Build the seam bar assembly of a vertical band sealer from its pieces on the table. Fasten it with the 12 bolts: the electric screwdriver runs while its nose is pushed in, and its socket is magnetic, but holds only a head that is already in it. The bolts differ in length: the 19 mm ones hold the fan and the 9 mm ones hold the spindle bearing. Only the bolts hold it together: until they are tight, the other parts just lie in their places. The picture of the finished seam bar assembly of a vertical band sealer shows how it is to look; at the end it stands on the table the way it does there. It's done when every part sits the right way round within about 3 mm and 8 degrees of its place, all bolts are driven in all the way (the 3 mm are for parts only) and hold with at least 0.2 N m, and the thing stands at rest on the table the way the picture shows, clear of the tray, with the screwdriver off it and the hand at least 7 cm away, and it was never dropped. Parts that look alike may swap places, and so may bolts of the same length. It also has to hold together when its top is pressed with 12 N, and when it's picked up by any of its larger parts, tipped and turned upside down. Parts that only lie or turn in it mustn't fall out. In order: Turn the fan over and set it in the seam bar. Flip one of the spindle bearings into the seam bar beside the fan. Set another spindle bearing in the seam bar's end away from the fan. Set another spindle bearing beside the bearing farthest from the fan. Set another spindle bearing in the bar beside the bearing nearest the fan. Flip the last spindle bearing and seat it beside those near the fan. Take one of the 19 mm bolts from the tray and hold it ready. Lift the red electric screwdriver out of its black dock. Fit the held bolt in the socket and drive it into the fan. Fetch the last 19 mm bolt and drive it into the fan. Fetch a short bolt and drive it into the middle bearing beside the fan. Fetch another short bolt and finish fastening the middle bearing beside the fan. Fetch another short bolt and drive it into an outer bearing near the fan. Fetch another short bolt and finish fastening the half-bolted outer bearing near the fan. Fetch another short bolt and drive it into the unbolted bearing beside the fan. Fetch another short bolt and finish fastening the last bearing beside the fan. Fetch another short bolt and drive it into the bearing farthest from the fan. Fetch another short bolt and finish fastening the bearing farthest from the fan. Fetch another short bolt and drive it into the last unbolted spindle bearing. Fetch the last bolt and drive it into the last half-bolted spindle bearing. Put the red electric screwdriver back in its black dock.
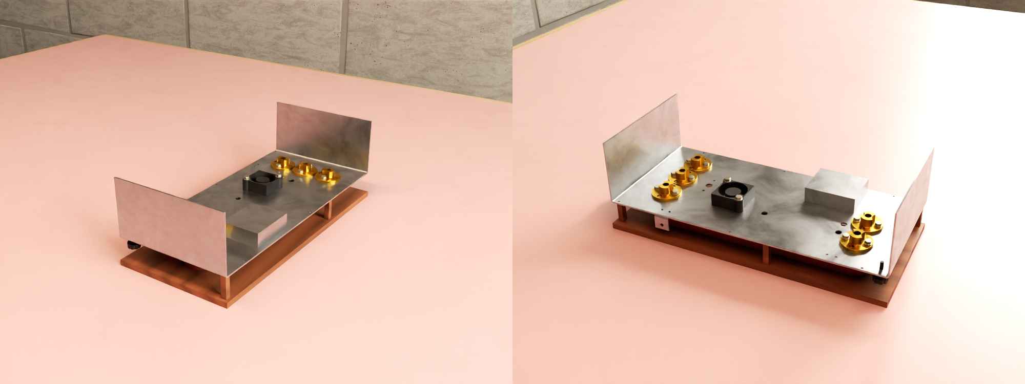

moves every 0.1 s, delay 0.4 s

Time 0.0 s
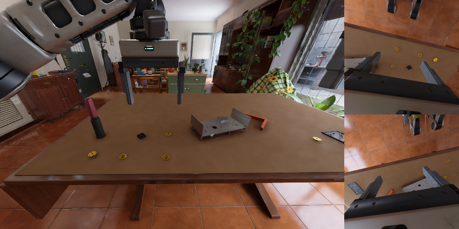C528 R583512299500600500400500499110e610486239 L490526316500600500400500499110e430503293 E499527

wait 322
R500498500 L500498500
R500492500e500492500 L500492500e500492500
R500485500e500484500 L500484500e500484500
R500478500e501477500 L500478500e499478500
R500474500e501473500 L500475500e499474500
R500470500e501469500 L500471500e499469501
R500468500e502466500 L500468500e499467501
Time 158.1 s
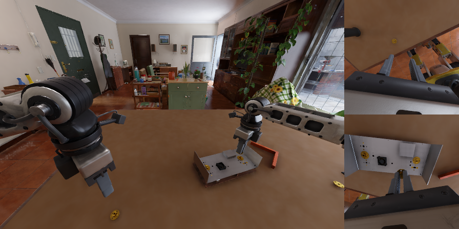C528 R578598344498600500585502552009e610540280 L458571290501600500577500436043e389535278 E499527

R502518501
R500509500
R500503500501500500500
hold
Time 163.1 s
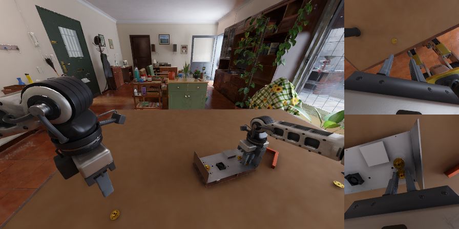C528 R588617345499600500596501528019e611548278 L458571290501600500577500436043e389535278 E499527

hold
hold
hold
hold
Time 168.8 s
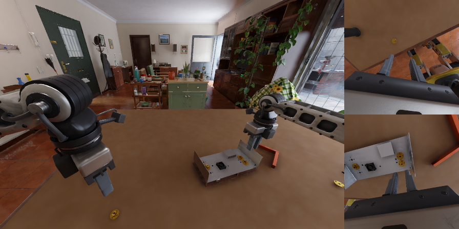C528 R589597348499600500596501527019e613546280 L459574295501600500576500435043e390537284 E499527

hold
R501499500 B497500497
R504500497500501500500 L503500501500501500500 B489500488
R513500491500503500500 L508500503500502500500 B478500474
R522499484500505500500 L513499505500504501500 B467501460
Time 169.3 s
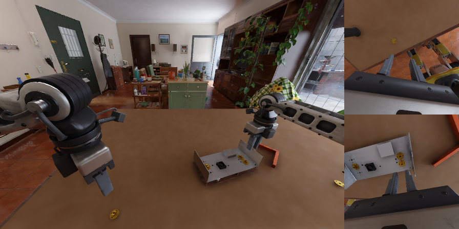C528 R589597348499600500596501527019e612547280 L459573295501600500576500435043e390537284 E499527

R526499481500505500500 L516499506500506501500 B457502448
R524500481500505500500 L516499506501506500500 B449503439
R521500482500505500500 L514500505501505500500 B443504432
R518499485500504500500 L512500504500504500500 B439504427
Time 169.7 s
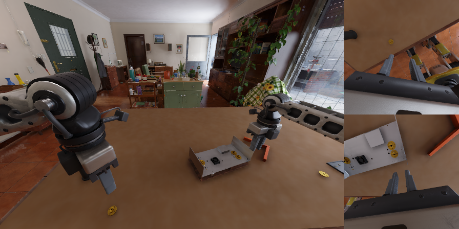C528 R594591338499600499597501523019e614541274 L462567290501600500574499433043e391531279 E499527

R513499489500503500500 L509500503500503500500 B437504425
R508499493 L505500501 B438504426
R502500498 B441504430
R496500503 L497500500 B447504435
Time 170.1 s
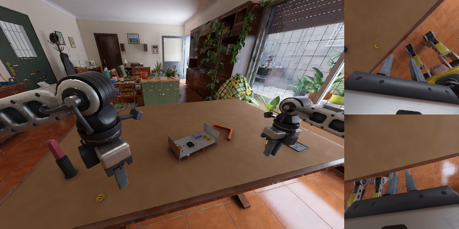C527 R605592328499600499599501513019e618541265 L468568294500600500567500425043e396531288 E499527

R491500507500498500500 L493500499500498499500 B454503444
R486500511500497500500 L490500498500497499500 B462502454
R481500515500496500500 L487501496500496500500 B472501467
R478500518500495500500 L485501495500495500500 B484500480
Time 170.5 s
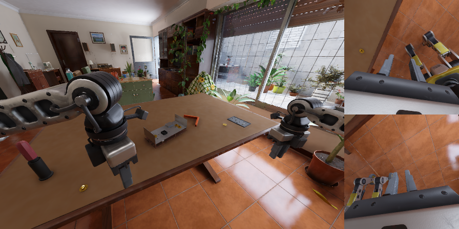C527 R612591328499600500599501514019e626540263 L475567293500600500567500426043e404531288 E499527

R475501520500494500500 L484501494500494500500 B496500491
R478501517499495499500 L486501495499495500500 B508500491
R489501509 B519500482
R504501498500501500500 L503500503500501500500 B530499469
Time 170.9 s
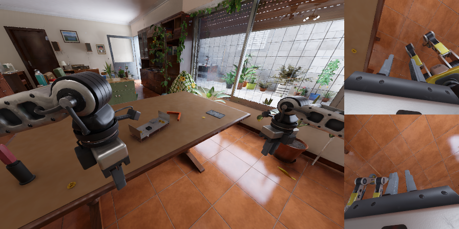C528 R599588338498600500598502520019e619538270 L465564295500600501572500430043e396528287 E499527

R516502489500504501500 L510500506500504500500 B540498457
R520501485500505501500 L512500507500505500500 B549497448
R518501485500505500500 L511501506499505500500 B556497440
R516500487500504500500 L509500505500504500500 B561496435
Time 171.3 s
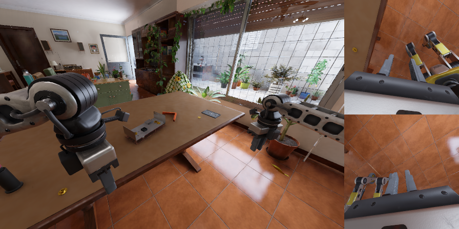C527 R594591346499600499597501525019e615542277 L462568295501600500575500434043e393533282 E499527

R513500489500503500500 L508500504500503500500 B565496431
R509501492500502500500 L506500503500502501500 B566496430
R505501495 L503500502 B565496430
R501500498 B562496434
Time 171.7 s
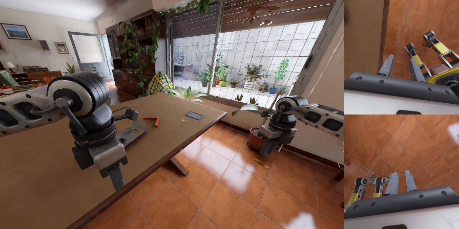C527 R602592338499600500599501515019e618542269 L467568301501600500568500427043e395533287 E499527

R498500502 L500500499 B557496439
R494500506499499500500 L497500498500499499500 B550497446
R491499509500497500500 L494500496500497499500 B542498455
R486499511500496500500 L491500495501496500500 B532499466
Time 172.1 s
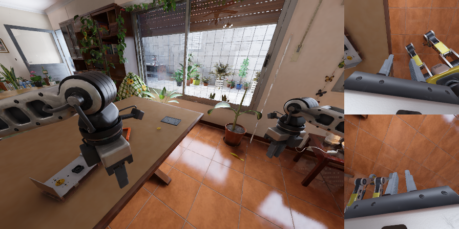C528 R607593333499600500599501515019e623543263 L470569298500600500568500426043e399534284 E499527

R482499514500496500500 L489500494501496500500 B521500478
R480499516500495500500 L488499492500495500500 B509500490
R478499516501495500500 L486499491500495500500 B503500501
R478499515501495500500 L487499492500495500500 B502500510
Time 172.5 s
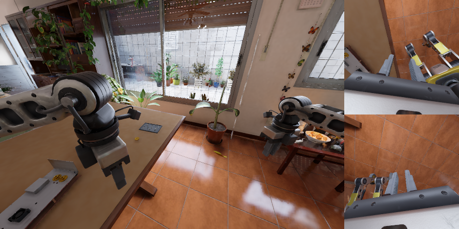C527 R600590332499600500599501517019e617540261 L465567293501600500569500428043e394531283 E499527

R479500515500495500500 L488500494500495500500 B505500519
R480501514500495499500 L489501494500496500500 B508500527
R482500512500496499500 L490501494500496500500e490497489 B511501535
R483500510500497500500 L491500494499496500500 B514501542
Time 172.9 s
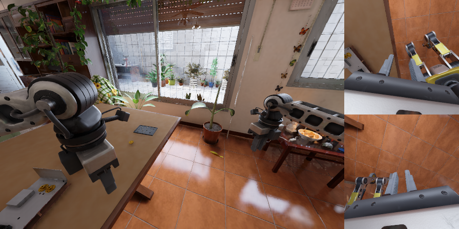C527 R589590345498600500596502527019e614541276 L459566292500600501576500436043e391531281 E499527

R483501510500497500500 L491500495500496500500 B516501549
R485502510500497500500 L492501495500497500500 B517501555
R486499509501497500500 L493500495500497500500 B519501561
R486499507501497500500 L493500495500497500500 B521501567
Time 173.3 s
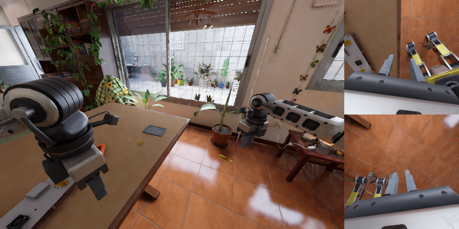C528 R578593351499600499594501535019e606544281 L452570288501600501581500442043e385535274 E499527

R487500507500497500500 L494500496500497500500 B522501572
R489500507500497500500 L494500496 B523501576
R490499505500498500500 L495500496500498500500 B524502578
R492499504500498500500 L496500497 B525502581
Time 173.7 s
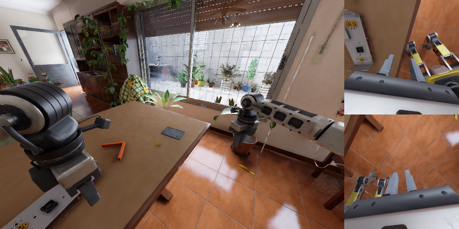C528 R573597357499600500592501539019e603547287 L450573287501600501584500446043e384537273 E499527

R493500503 L497500498499499500500 B525502582
R495500503 L498500498499499500500 B525502583
L499500499 B525502582
L499500500 B525502581
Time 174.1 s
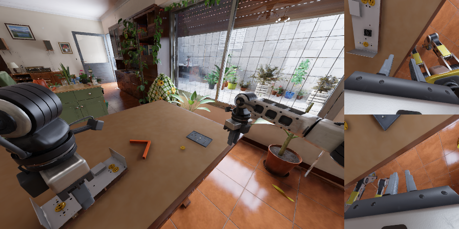C527 R568596360499600499590502544019e601545290 L449572284501600501587500450043e383536268 E499527

R501500499 B524502579
R502500498 L501500501 B523502577
R504500497 L502500502500501500500 B522501573
R507500497500501500500 L503500502 B521501569
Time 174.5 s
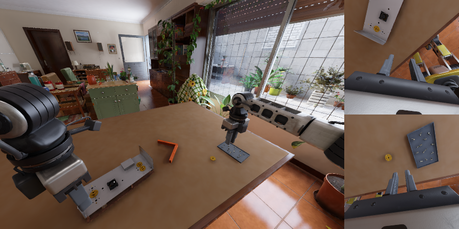C528 R567596361499600499590502544019e599545292 L448572285501600500587499450043e382536269 E499527

R509500496500502500500 L505500503500502501500 B519501563
R510500494501503500500 L505500503 B517501558
R511500493501503500500 L505500504500503500500 B516501551
R513500493500503500500 L506499504500503500500 B514501544
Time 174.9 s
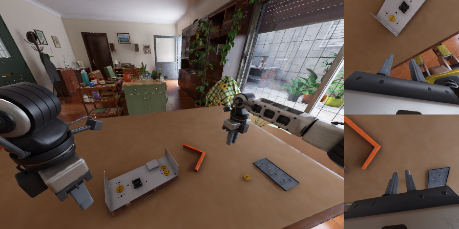C528 R566596359499600499590501543019e597546290 L446572285501600500586499449043e379536269 E499527

R514500492500503500500 L507500505500503500500 B511500537
R515500491500503500500 L508500505501503500500 B508500529
R516499490500503500500 L509500505501503500500 B506500521
R517500490500503500500 L509500506500504500500 B504500513
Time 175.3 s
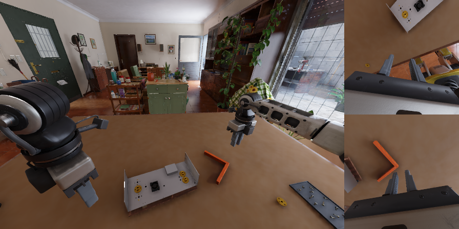C528 R569597356499600500592501539019e597547287 L446574287500600500584500445043e379538272 E499527

R517500489500504501500 L509500506500504500500
R516500489500504501500 L509500505500503500500
R512500491500503500500 L507499503500503500500
R507500495 L504500502
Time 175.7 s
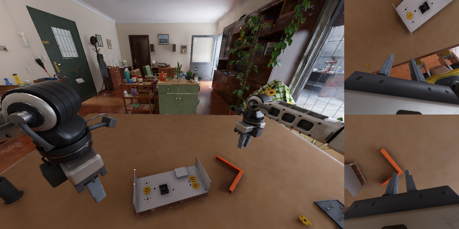C527 R582595352499600500594501533019e607545284 L455571291500600501580500441043e387536277 E499527

R503500498
hold
R500500500
hold
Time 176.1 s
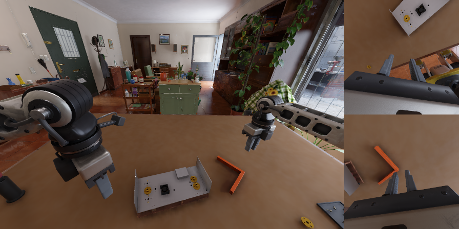C527 R589595347499600500596501528019e612545279 L459571292500600500577500436043e390536281 E499527

hold
hold
R500500500
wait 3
E493505
E471520
E439542
E410563
E397572
E404567
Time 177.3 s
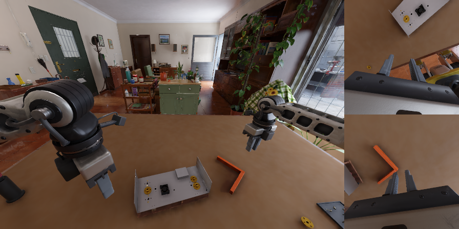C528 R589595347499600500596501528019e613545278 L459571293500600500577500436043e390536281 E499528

E430548
hold
hold
hold
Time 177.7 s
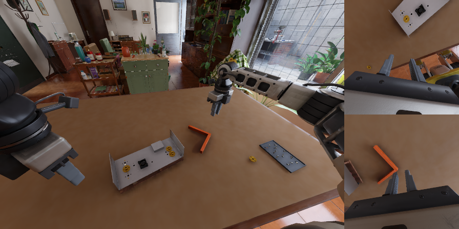C538 R556587366499600499585501552019e596537306 L444563279500600501591500459043e381528250 E481540

hold
hold
hold
hold
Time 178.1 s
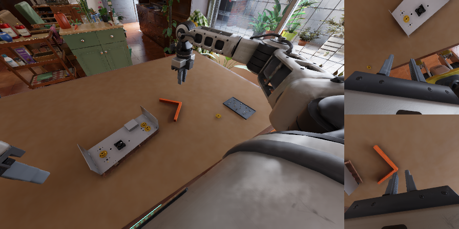C551 R511589377499600499567501575019e567538332 L429565262500600500599500487043e377529216 E467550

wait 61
R502500499500499500525 L498500499500500500483
R505499496500497500500 L494500497500499500500e499497491
R511499491500492500500 L486503494500498500500e497494479
R518501486500486500500 L476507490500497500500
R527505480500480500500 L468514485500496500500
R536510475500474500500 L462521481500494500500
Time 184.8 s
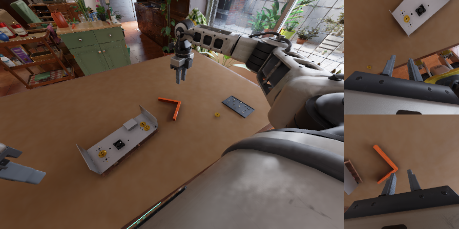C551 R510588377499600499565501576043e566538332 L428565261500600500599500488026e377529215 E467550

R540513473500470500500 L459524479500493500500
R540516473500468500500 L458525477500493500500
R539518473500468500500 L459526475500493500500
R539517474500468500500 L461527472500493501500
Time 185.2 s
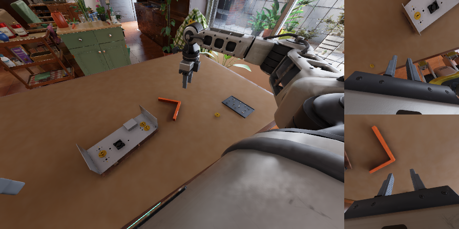C551 R519590370499600499545501589044e576538328 L417570256500600500600500493026e376529202 E467550

R540518474500468499500 L465528469500493501500
R539520474500469499500 L469527466500493500500
R535522477500472500500 L472527464500493500500
R529522481499477500500 L474528462500493501500
